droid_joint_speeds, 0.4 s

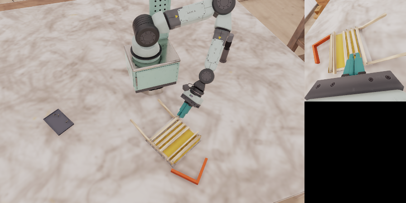R joints -84 69 -48 129 10 15 -68, 332 50 98, 33 -65 -68, -92 -39 -8, 6. Camera 901 -280 1010, -59 19 -78, 30 95 0

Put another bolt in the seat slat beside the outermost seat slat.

[-0.25, 0.30, 0.09, -0.30, 0.13, 0.37, 0.06, 0.89]
